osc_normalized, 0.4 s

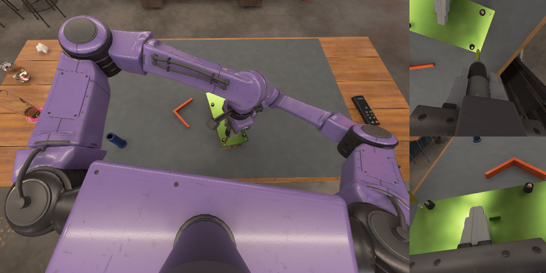R 463 -58 88, -33 81 -48, 93 38 0, 0. L 332 -53 249, 0 1 -100, -86 -50 0, 33. Base. Camera 105 8 729, 36 5 -93, 14 -99 0

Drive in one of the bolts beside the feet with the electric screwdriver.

[0.000, 0.000, 0.000, 0.000, 0.000, 0.000, 1.00, -0.003, -0.001, -0.048, 0.000, 0.000, 0.000, 0.50, 0.000, 0.000, 0.000]
